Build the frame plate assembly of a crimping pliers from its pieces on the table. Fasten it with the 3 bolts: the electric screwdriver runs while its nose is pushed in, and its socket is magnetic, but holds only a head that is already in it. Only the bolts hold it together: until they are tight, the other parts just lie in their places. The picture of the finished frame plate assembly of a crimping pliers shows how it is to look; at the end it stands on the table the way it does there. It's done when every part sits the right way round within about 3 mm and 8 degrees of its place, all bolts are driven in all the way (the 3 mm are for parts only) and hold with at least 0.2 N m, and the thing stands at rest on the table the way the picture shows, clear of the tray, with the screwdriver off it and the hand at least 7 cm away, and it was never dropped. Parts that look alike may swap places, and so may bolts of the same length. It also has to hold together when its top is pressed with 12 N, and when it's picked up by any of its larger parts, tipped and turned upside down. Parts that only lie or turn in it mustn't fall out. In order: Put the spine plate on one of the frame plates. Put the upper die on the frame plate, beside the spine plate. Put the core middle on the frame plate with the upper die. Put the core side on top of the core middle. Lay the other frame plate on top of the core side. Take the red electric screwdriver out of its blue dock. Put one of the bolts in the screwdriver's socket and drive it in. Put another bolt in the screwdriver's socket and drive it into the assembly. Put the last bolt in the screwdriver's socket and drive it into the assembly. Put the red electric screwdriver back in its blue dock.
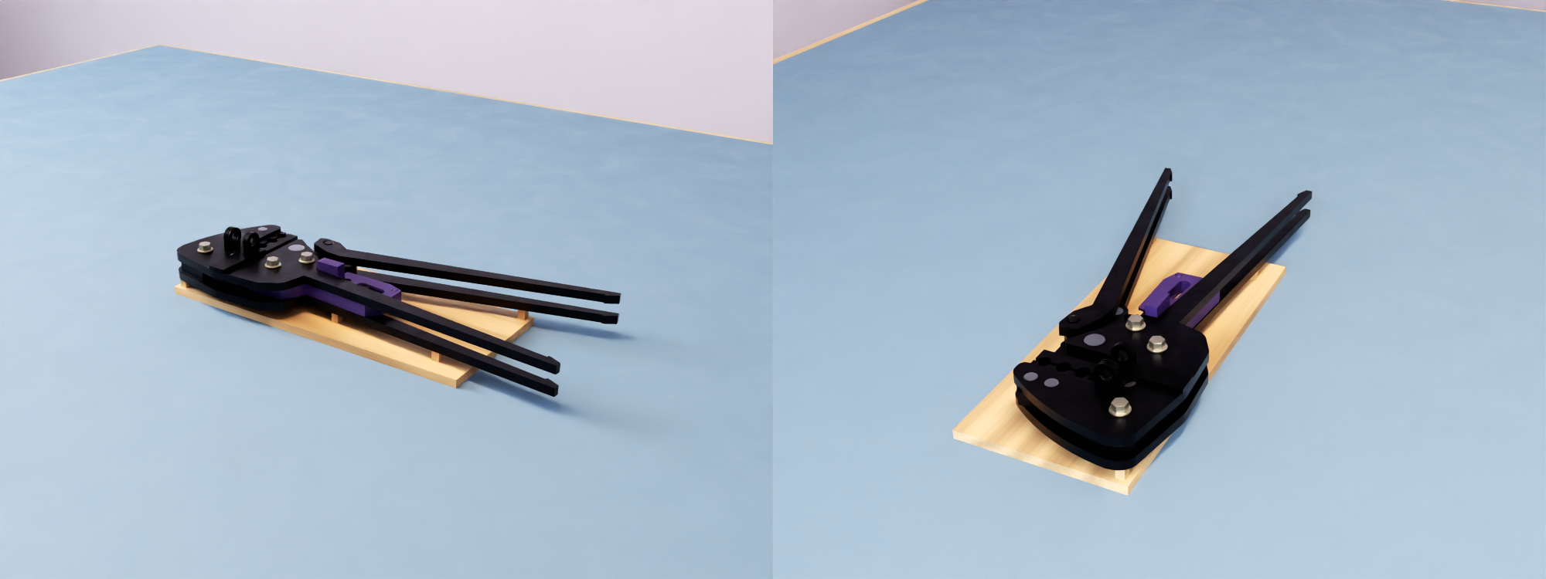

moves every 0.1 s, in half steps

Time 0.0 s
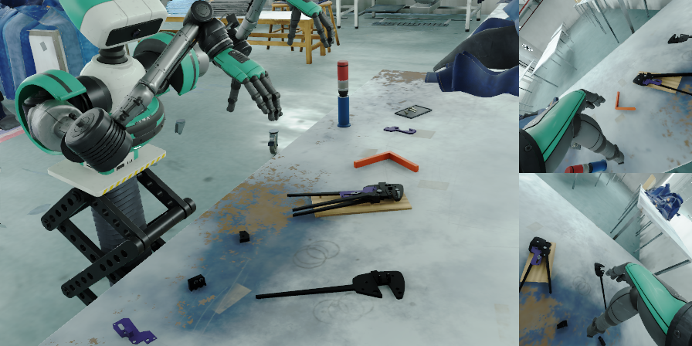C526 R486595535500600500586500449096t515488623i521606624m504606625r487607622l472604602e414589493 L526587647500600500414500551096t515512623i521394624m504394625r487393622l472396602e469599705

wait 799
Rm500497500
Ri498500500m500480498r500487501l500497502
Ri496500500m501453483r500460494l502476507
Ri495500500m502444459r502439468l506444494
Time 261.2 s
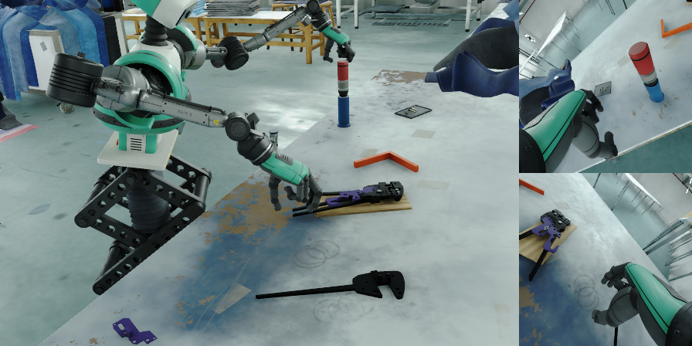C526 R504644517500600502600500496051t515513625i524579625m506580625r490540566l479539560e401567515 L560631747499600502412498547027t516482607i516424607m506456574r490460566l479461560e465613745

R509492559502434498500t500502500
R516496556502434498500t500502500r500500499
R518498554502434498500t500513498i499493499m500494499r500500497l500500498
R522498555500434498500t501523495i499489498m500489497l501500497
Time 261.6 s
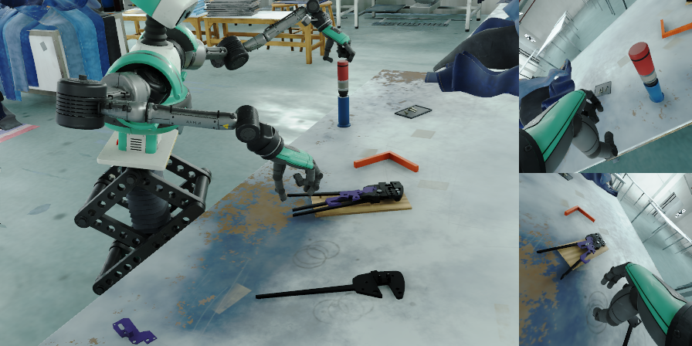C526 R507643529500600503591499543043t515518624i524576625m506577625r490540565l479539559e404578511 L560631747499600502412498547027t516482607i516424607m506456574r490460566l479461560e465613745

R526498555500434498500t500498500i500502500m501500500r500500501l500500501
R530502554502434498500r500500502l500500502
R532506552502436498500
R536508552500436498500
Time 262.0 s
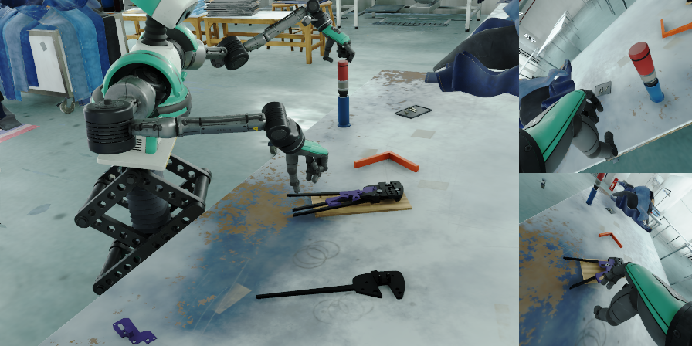C526 R513643540500600504560497580044t515518624i524577625m507576625r490540566l479539560e418590508 L560631747499600502412498547027t516482607i516424607m506456574r490460566l479461560e465613745

R540508551500436498500
R549512550500436500500
R557518549500436500500
R565526544500438498500e623554554
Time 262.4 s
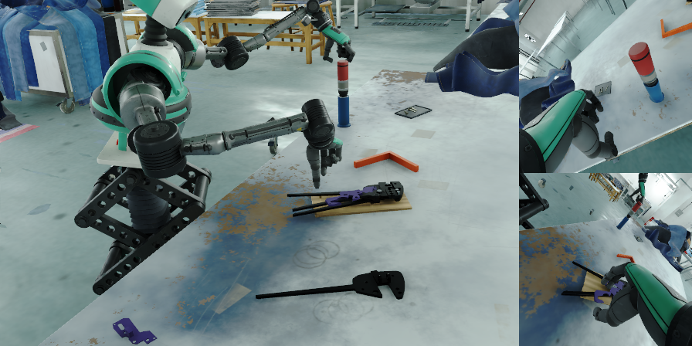C526 R523646551499600504516496599046t515516624i524578625m507577625r490540566l478539560e441606513 L560631747499600502412498547027t516482607i516424607m506456574r490460566l479461560e465613745

R566532540500444498500
R555540528498458498500
R538548516498472498500
R519546506498486500500
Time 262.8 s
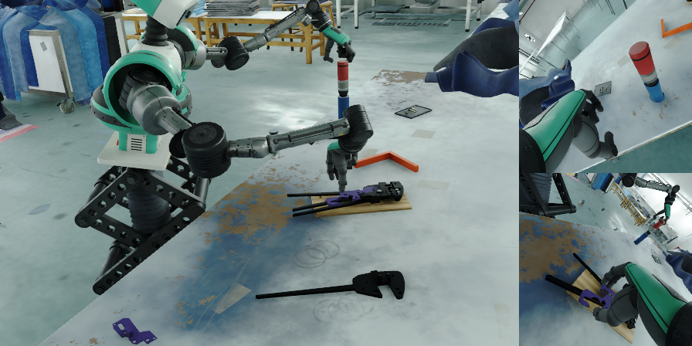C526 R535655557499600504484496599046t515516624i524578625m507577625r490540566l478539560e461612525 L561632748499600502412498547027t516482607i516424607m506456574r490460566l479461560e465613745

R506538503
R500522500
hold
hold
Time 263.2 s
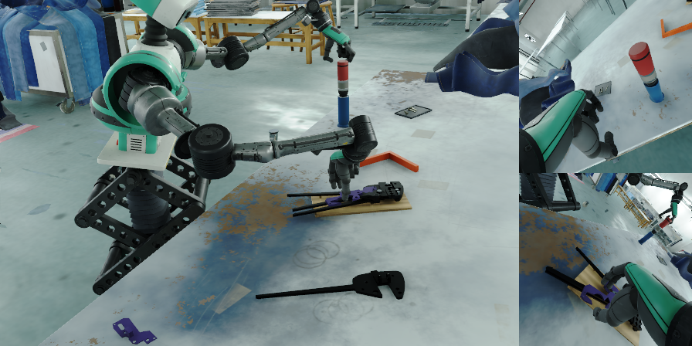C526 R535660557499600504482496598046t515516624i524578625m507577625r490540566l478539560e462614527 L560631747499600502412498547027t516482607i516424607m506456574r490460566l479461560e465613745

hold
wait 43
R498502500
R490512499
R482520498
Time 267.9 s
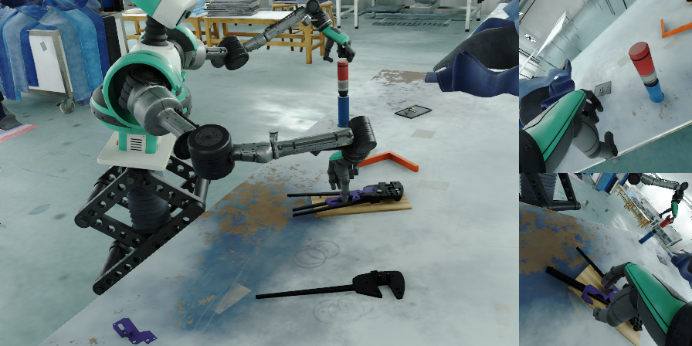C526 R535661557499600503482496598046t515516624i524578625m507577625r490540566l478539560e461615527 L561631747499600502412498547027t516482607i516424607m506456574r490460566l479461560e465613745

R482522496500500498500
R486520496
R492516499
R494512497
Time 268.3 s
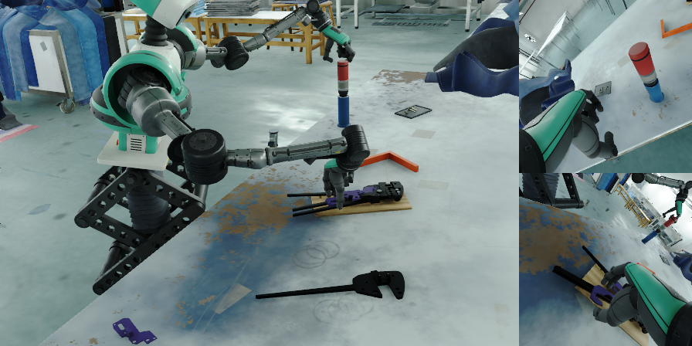C526 R532665557500600503482496598046t515516624i524578625m507577625r490540566l478539560e458616525 L560631747499600502412498547027t516482607i516424607m506456574r490460566l479461560e465613745

R498506498
hold
hold
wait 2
Rt500506500i500496500m499496500
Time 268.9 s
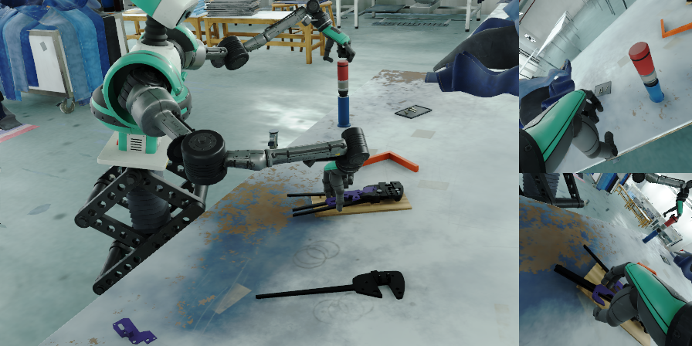C526 R532666556499600504482496598046t515516624i524578625m507577625r490540566l478539560e458616525 L560631747499600502412498547027t516482607i516424607m506456574r490460566l479461560e465613745

Ri500495500
Rm500495500
Ri500499500m500499500
Rt500510498i499496499m500496499r500500498l500500498
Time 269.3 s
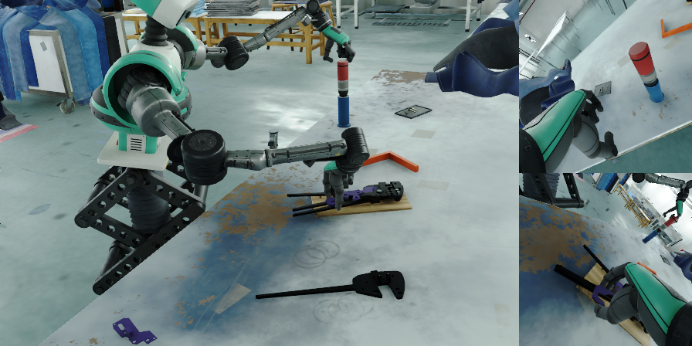C526 R532666556499600504482496598036t515522624i524573625m506572625r490540566l478539560e458616525 L560631747499600502412498547027t516482607i516424607m506456574r490460566l479461560e465613745

Rt501518496i499492499m500492498r500500497l501500497
Rt502527492i499487497m500487496
Rt503528490i499485496m499486495r500500497l501501497
Rt503529490i499484496m499484495r500500497
Rl501500498
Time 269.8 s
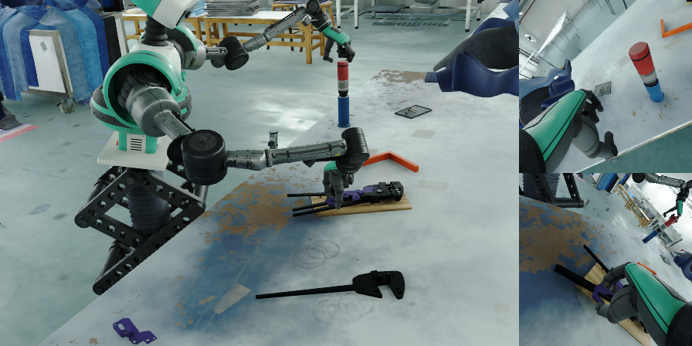C526 R532666556499600504482496598030t516526624i524571625m506571625r490540562l479540556e458616525 L560631747499600502412498547027t516482607i516424607m506456574r490460566l479461560e465613745

Rr500500497l500500498
Rl500500498
Rr500501497l500500498
Rl500501498
Rr500501498
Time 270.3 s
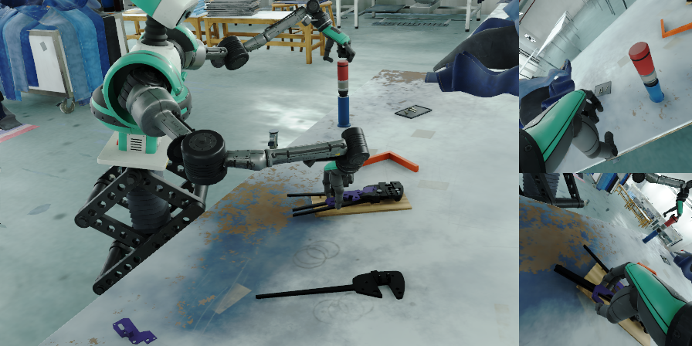C526 R532666557499600504482496598030t515526624i524570625m506570625r490541558l479540552e458616525 L560631747499600502412498547027t516482607i516424607m506456574r490460566l479461560e465613745

Rr499501498
Rl500501499
Rr499501499
Rr500502499
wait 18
Ri498485496
hold
R500496502
R500484502
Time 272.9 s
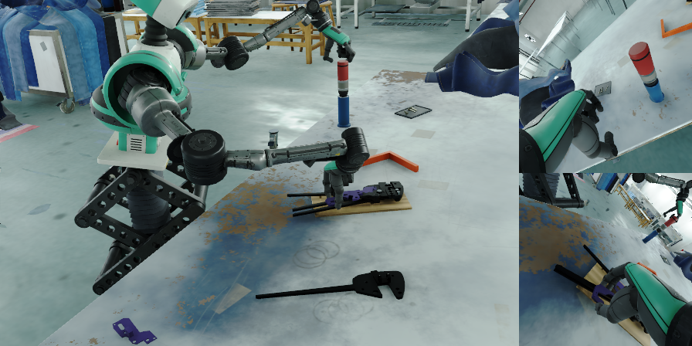C526 R532666557499600504482496598030t515526624i524570625m506570625r490543556l478542551e458616525 L560631747499600502412498547027t516482607i516424607m506456574r490460566l479461560e465613745

R509474511500504500500
R523470531500514500500
R536474550500522500500
R542482557502526502500e522496517
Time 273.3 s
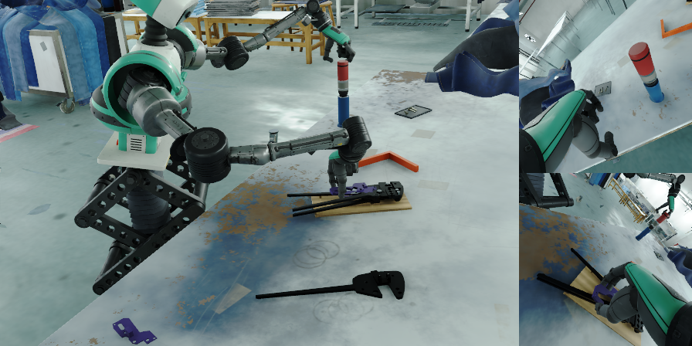C526 R536661562499600503491497600030t516526624i524570625m506570625r490543556l478542551e460616526 L560631747499600502412498547027t516482607i516424607m506456574r490460566l479461560e465613745

R538492555502524502500
R527506543502518500500
R515520528502512498500
R507526513
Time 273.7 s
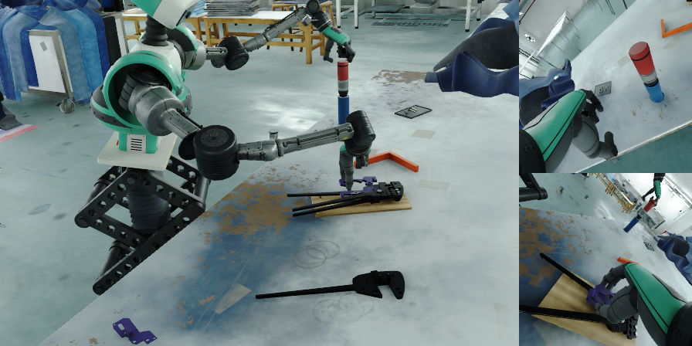C526 R542662572499600505505495600030t516526624i524570625m506570625r490543556l478542551e464617530 L561632747499600502412498547027t516482607i516424607m506456574r490460566l479461560e465613745

R502524504
hold
hold
hold
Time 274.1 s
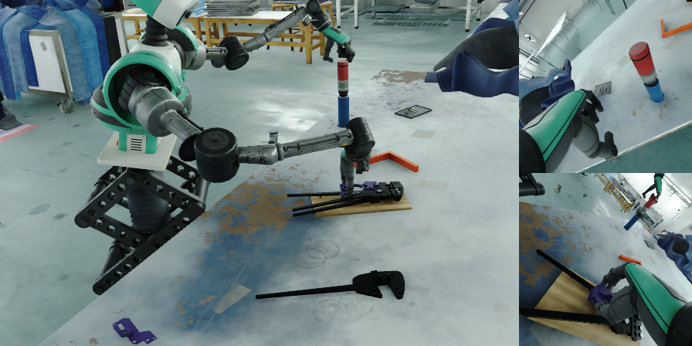C526 R542666572499600505505495600030t516526624i524570625m506570625r490543556l478542551e464618530 L561631747499600502412498547027t516482607i516424607m506456574r490460566l479461560e465613745

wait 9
Rm500485494
hold
hold
hold
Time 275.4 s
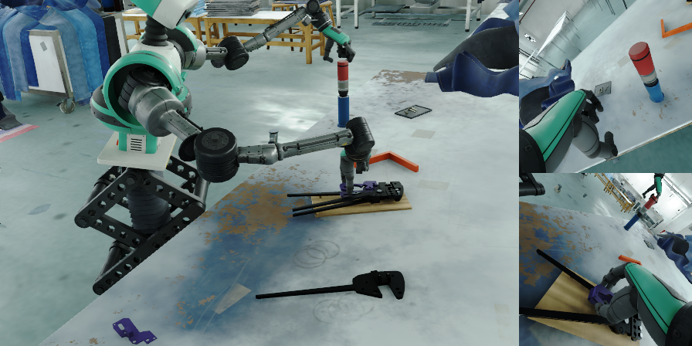C526 R542665572499600505505495600030t516525624i524570625m507570625r490543556l478542551e464618530 L561631747499600502412498547027t516482607i516424607m506456574r490460566l479461560e465613745

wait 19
Ri498486497
hold
hold
hold
hold
hold
hold
hold
hold
hold
hold
hold
hold
hold
hold
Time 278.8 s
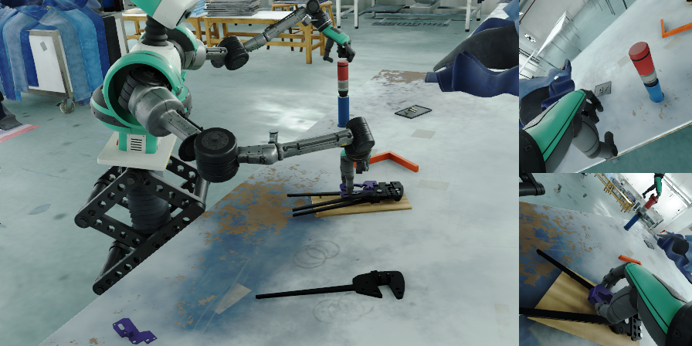C526 R542665572499600505505495600030t516526624i523570625m507570625r490543556l478542551e464618530 L561631747499600502412498547027t516482607i516424607m506456574r490460566l479461560e465613745

R498502500499500494500
R496506500498500486500
R496510500498500486500
R498514502499500490500t503529489
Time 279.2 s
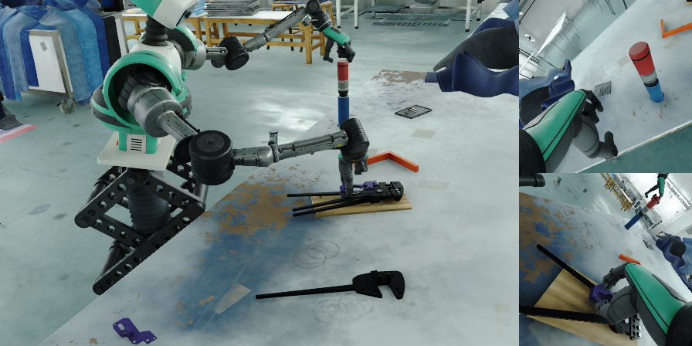C526 R542667572506600504505496600030t516526624i523570625m507570625r490543556l478542551e461618528 L560631747499600502412498547027t516482607i516424607m506456574r490460566l479461560e465613745

R500512502
hold
Rt503529490i499485496
hold
